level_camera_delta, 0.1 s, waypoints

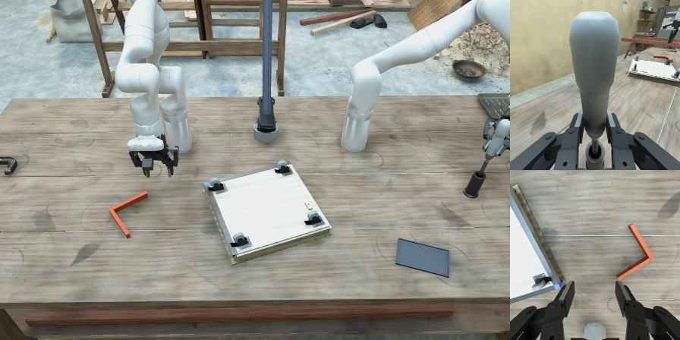R -283 860 908, 0 100 0, -100 0 -1, 59. L 735 855 1004, -66 34 -67, -72 0 70, 29. Camera 1812, 0 69 73, 100 0 0

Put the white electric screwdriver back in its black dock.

R500500500500500500500 L500540500500500500490
